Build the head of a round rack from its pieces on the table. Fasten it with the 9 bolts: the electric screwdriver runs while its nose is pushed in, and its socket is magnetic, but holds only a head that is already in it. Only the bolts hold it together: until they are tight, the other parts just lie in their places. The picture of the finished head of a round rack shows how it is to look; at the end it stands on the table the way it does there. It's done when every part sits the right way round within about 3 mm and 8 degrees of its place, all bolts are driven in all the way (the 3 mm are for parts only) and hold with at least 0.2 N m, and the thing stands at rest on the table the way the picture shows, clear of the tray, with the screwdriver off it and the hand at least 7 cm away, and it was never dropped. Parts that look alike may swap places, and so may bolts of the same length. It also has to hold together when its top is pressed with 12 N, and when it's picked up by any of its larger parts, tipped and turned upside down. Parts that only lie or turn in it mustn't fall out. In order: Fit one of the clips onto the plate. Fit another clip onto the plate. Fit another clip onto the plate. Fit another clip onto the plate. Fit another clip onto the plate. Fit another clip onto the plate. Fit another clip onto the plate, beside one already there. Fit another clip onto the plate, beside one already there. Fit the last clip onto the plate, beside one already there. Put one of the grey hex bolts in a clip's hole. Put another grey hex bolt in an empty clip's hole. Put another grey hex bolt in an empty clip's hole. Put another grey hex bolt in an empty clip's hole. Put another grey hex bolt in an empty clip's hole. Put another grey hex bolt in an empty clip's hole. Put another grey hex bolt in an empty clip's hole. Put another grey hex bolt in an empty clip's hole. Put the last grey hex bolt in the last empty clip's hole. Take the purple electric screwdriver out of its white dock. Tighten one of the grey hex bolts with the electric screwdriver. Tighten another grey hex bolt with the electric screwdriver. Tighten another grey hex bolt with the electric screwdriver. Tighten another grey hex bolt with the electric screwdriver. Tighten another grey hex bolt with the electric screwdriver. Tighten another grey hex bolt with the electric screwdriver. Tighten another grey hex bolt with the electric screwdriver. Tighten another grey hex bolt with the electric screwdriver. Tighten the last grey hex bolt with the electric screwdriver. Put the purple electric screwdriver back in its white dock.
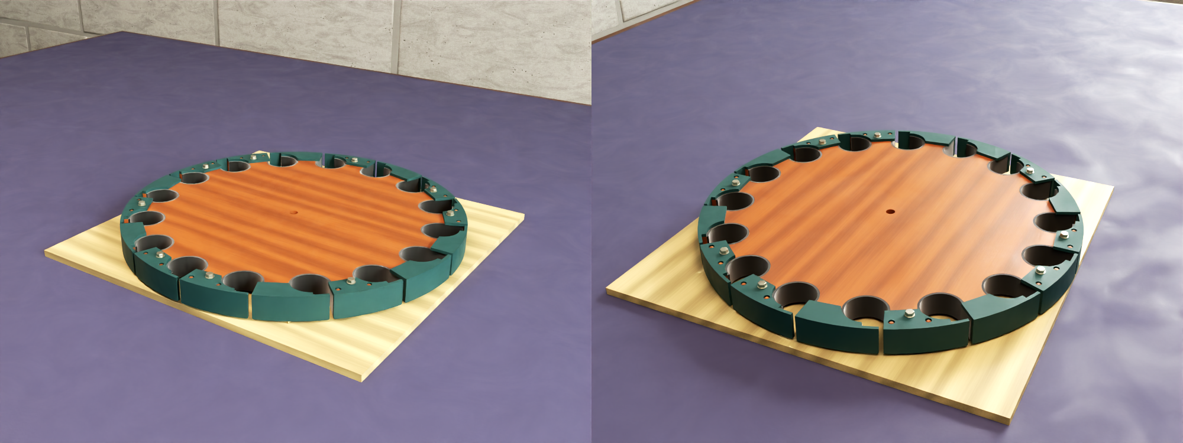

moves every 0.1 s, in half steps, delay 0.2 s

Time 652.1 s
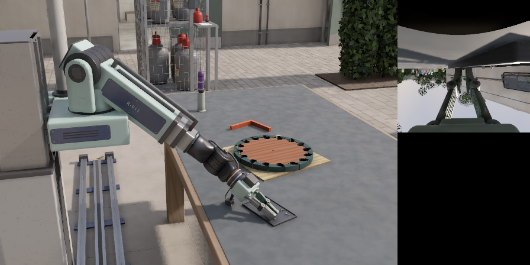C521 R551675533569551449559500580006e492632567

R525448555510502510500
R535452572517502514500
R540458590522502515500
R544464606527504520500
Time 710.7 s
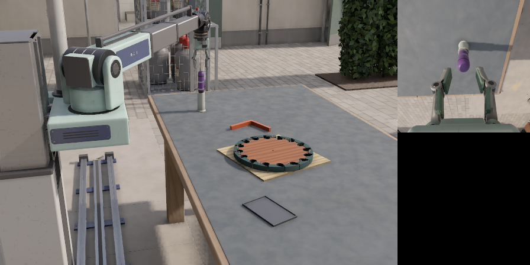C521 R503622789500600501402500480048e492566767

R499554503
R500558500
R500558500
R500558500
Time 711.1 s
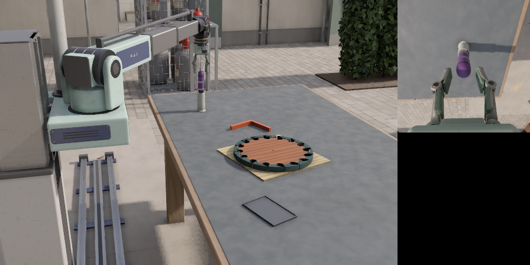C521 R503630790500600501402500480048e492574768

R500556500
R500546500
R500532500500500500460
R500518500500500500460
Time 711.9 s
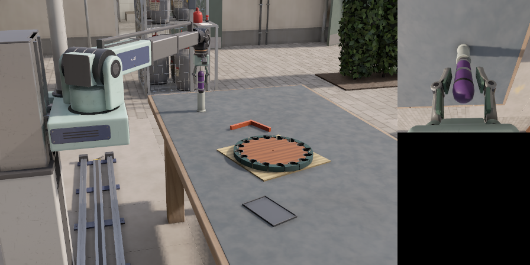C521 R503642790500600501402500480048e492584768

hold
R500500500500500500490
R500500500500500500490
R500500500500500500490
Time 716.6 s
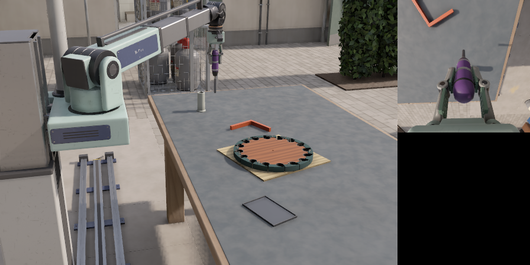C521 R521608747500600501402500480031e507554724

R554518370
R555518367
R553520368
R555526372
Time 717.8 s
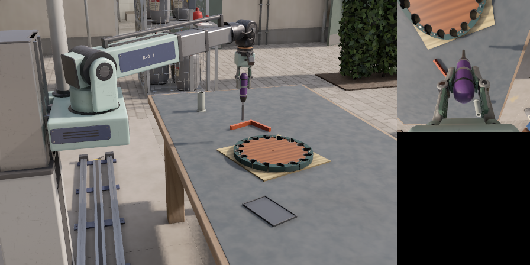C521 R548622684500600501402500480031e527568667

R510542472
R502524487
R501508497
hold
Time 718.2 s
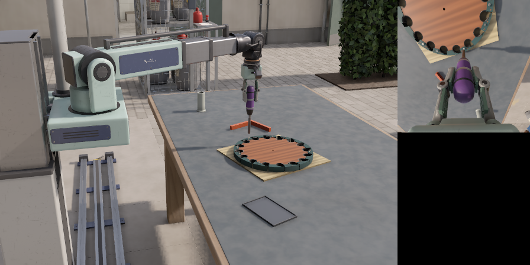C521 R551631675500600501402500480031e530574661

hold
R500498500
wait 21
R500502500
R498506501501500502500
R498510501
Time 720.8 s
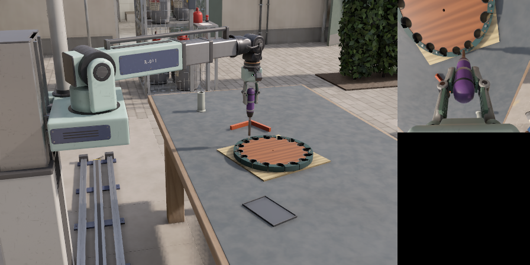C521 R551632674500600501402500480031e530575661

R498510501
R500510500
R500508500
hold
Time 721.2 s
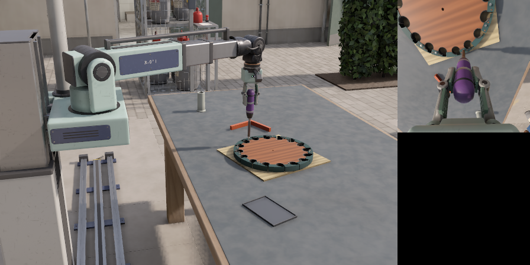C521 R551633675499600501402499480031e530576661

R502502499501500502500
R502504499
R502508499
R500510500
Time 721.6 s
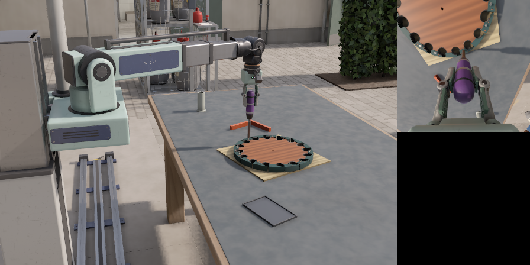C521 R551634674499600501402499480031e530577661

R500512500
hold
hold
R500508500
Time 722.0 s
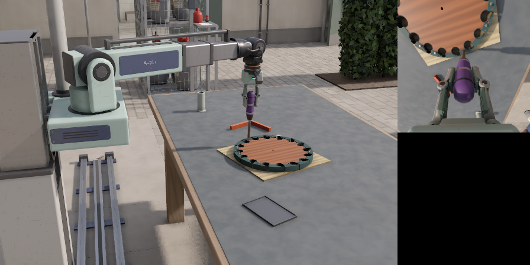C521 R551635674499600502402499480031e531578661

R500506500
hold
hold
hold
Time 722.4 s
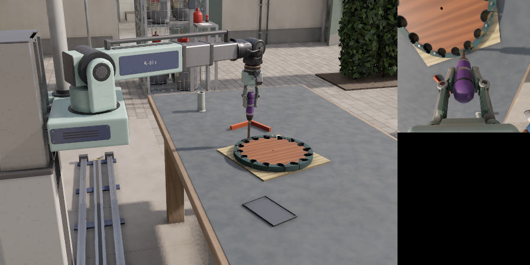C521 R551635674499600502402499480031e530578661

hold
R500506500
hold
hold
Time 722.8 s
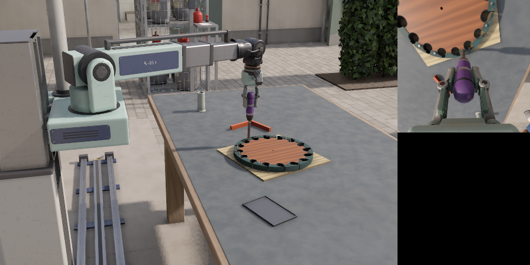C521 R551635674499600502402499480031e530578661

R500506500
hold
R500506500
hold
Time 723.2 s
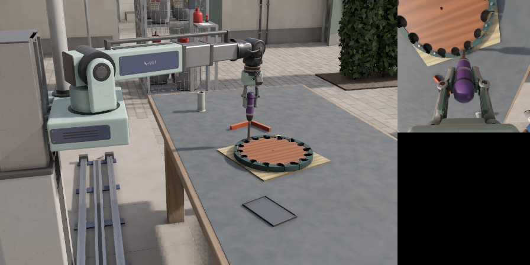C521 R551636674499600502402499480031e530578661

hold
R500506500
hold
hold
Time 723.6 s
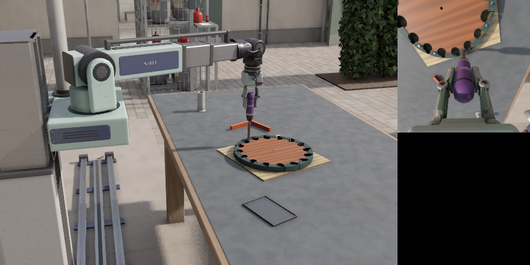C521 R551636674499600502402499480031e530578661

R500506500
hold
hold
R500506500
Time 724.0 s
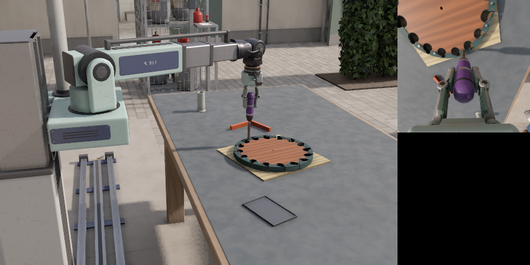C521 R551636674499600502402499480031e530579660

hold
R500508500
hold
hold
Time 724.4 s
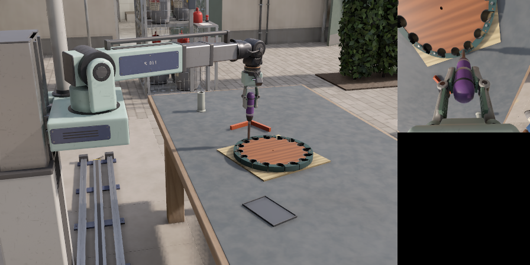C521 R551636674499600502402499480031e530579660

hold
hold
hold
hold
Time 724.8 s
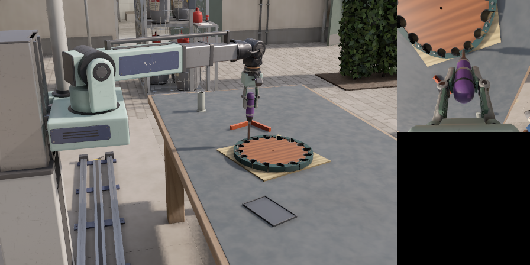C521 R551636674499600502402499480031e530579661

hold
hold
hold
hold
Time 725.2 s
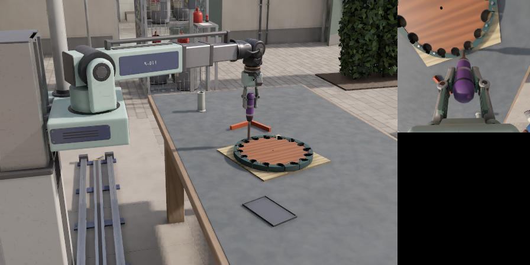C521 R551636674499600502402499480031e530579660

hold
R500508500
hold
hold
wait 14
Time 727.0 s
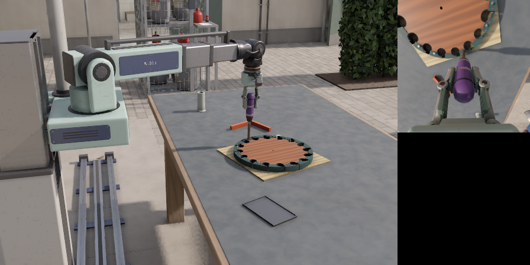C521 R551636674499600502402499480031e530579660

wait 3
R500500500
R500480500
R495460491
R484452470
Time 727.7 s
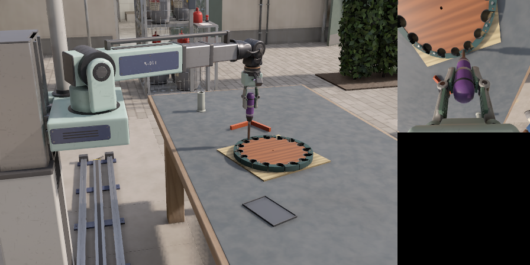C521 R551636674499600502402499480031e530578660

R468450442
R450466418
R441478405
R440492407
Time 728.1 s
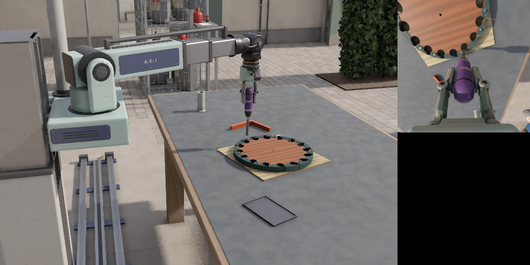C521 R547628667498600502402499480031e526572654

R449504419
R464520442
R477526462
R489520481
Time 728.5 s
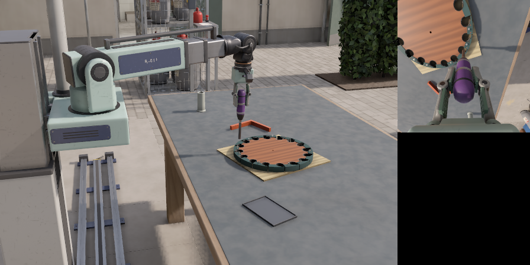C521 R538629653499600502402499480031e516572641

hold
R499502498
hold
hold
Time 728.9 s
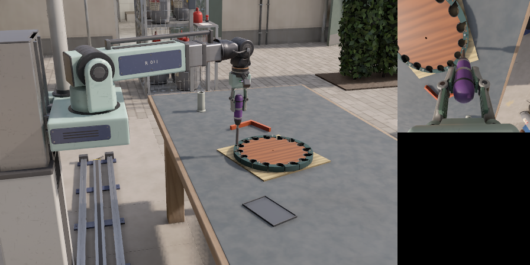C521 R537631651498600502402499480031e515575639

hold
hold
hold
hold
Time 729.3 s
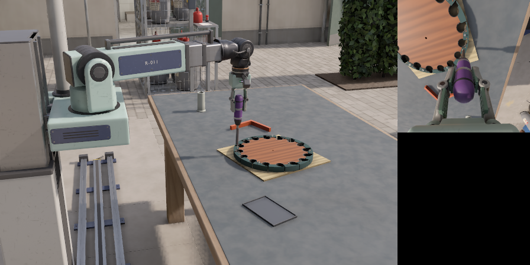C521 R537631651498600502402499480031e515575639

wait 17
R500500500
R499504498501500497500
R499508498503500496500
R499510498
R500510500
R500508500
R500506500
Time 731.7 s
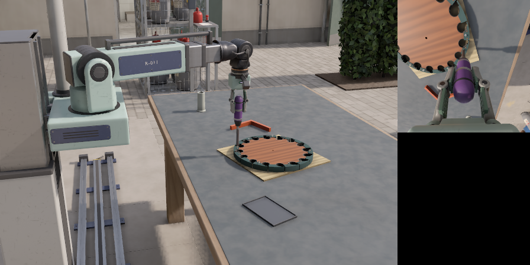C521 R537633651500600503402500480031e514576638

R501504502
hold
R501504502
R500506500
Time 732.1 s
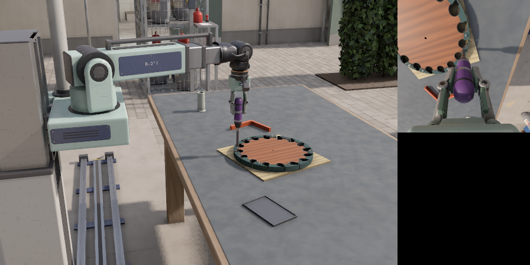C521 R537634651500600503402500480031e514577638

R500506500
R500508500
hold
hold
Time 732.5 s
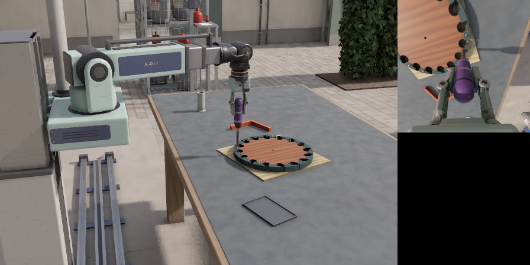C521 R537635651500600503402500480031e514578638

R500506500
hold
hold
hold
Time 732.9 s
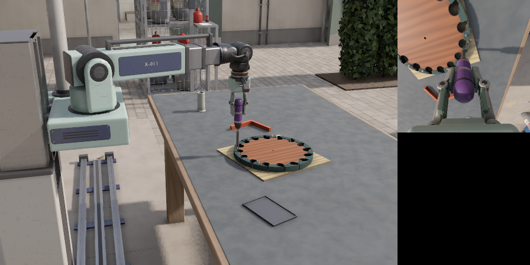C521 R537635651500600503402501480031e514578638

hold
R500506500
hold
R500508500
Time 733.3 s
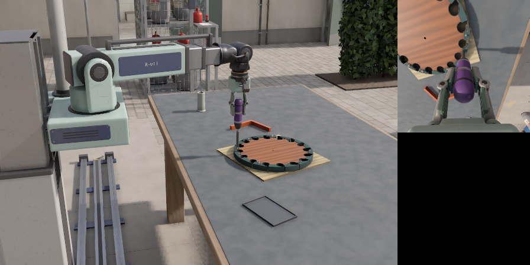C521 R537635651500600503402501480031e514578638

hold
hold
hold
hold
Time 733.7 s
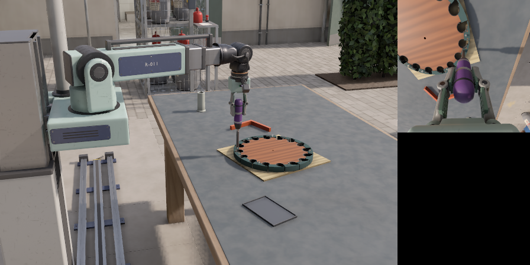C521 R537635651500600503402501480031e514578638

hold
hold
hold
R500506500
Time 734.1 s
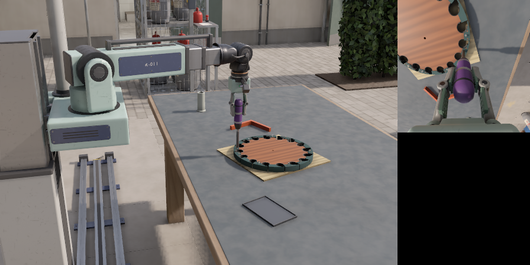C521 R537636651500600503402501480031e514578638

hold
hold
hold
hold
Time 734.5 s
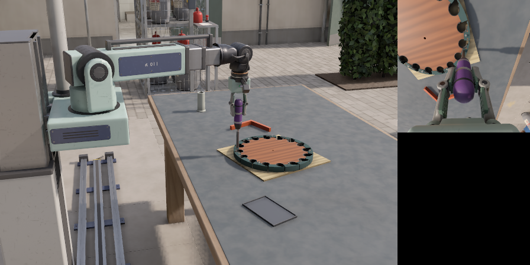C521 R537636651500600503402501480031e514578638

R500506500
hold
hold
R500506500
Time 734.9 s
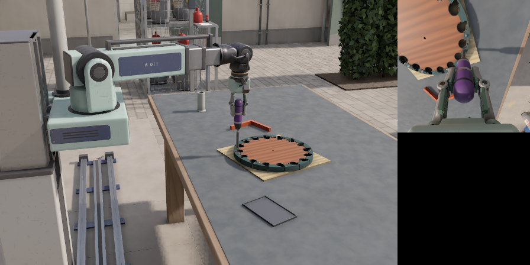C521 R537636651500600503402501480031e514578638

hold
hold
R500506500
R500508500
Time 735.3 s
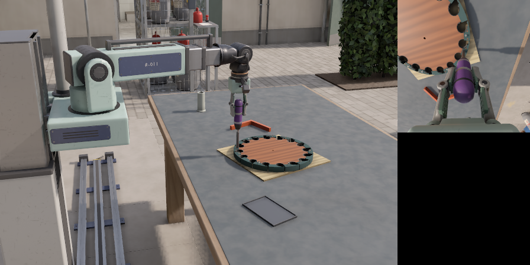C521 R537636651500600503402501480031e514579638

hold
hold
hold
hold
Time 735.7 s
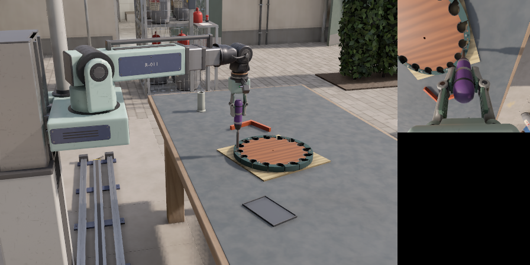C521 R537636651500600503402501479031e514579638

hold
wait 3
R500508500
hold
hold
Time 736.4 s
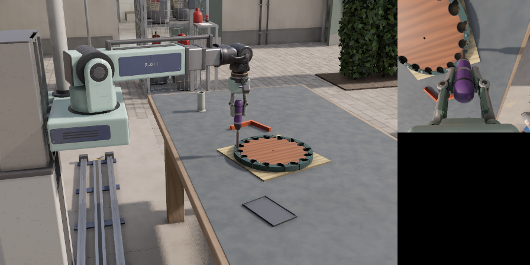C521 R537636651500600503402501480031e514579638

hold
hold
hold
hold
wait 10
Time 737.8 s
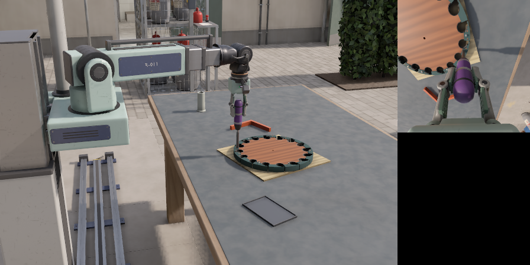C521 R537636651500600503402501480031e514579638

hold
R502496499
R502476499
R502462487
R501458468498500501500
R501462447
R501476436496500500500
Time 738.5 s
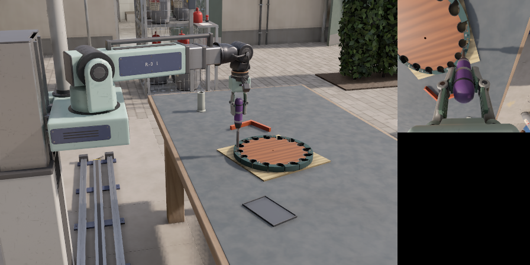C521 R537633650500600503402500480031e514575637

R504492441
R501508456
R502514474
hold
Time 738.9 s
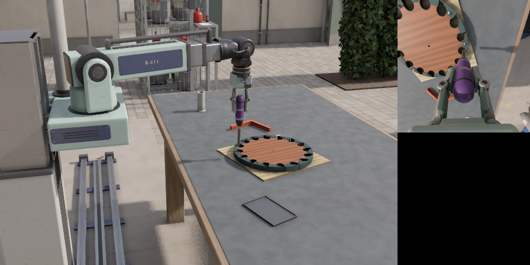C521 R538629641500600501402500480031e514573630

hold
hold
R500500500
hold
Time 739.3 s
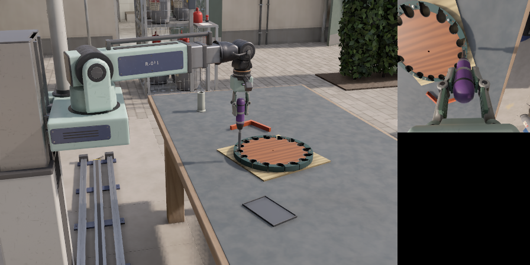C521 R538631638500600501402500480031e514574629

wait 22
R500500500
R500504500498500501500
R501508502496500502500
R501510502
R501512502
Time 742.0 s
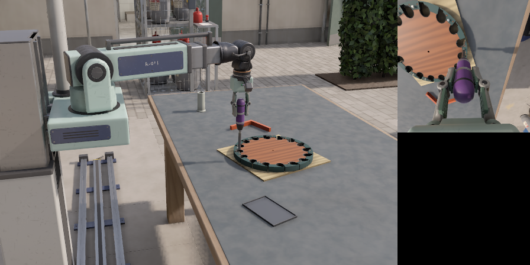C521 R538632638499600500402499480031e514575629

R500510500
R500508500
R499504498
R501502497502500499500
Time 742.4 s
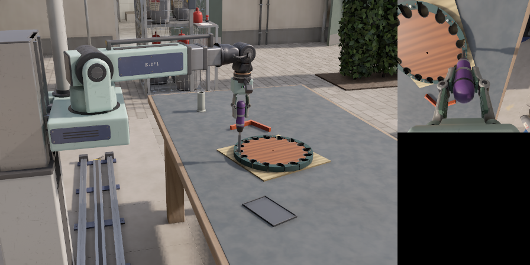C521 R538634639499600499402499480031e515577629

R501504497
R501506497
R502510499
R502512499
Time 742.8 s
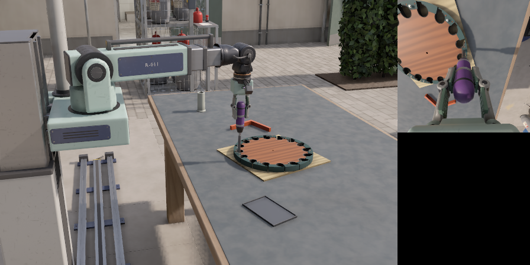C521 R538634638499600500402499480031e515577629

hold
hold
R500506500
hold
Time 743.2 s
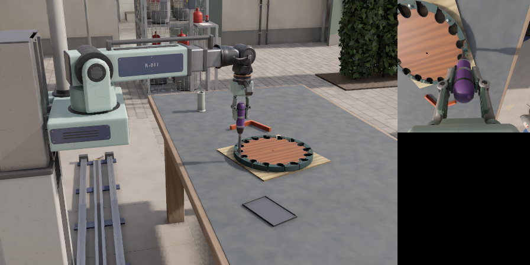C521 R538635638499600500402499480031e515578629

R500506500
hold
hold
hold
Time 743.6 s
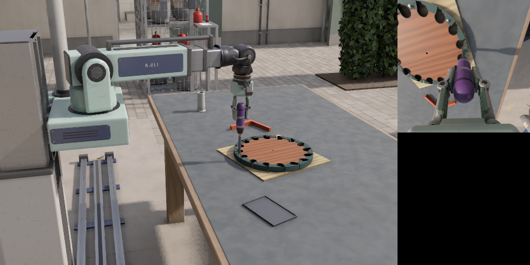C521 R538635638499600500402499480031e515578629

R500506500
R500508500
hold
hold
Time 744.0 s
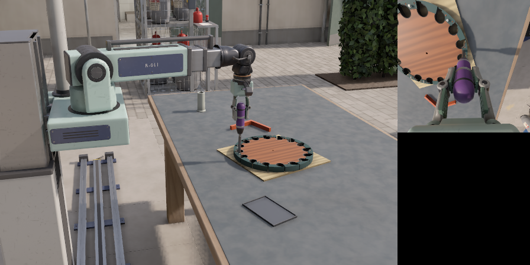C521 R538635638499600500402499480031e515578629

hold
hold
hold
hold
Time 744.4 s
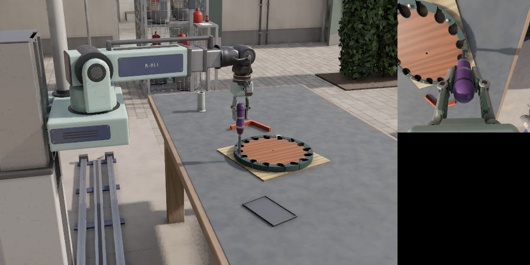C521 R538636638499600500402499480031e515578629

hold
R500506500
hold
hold
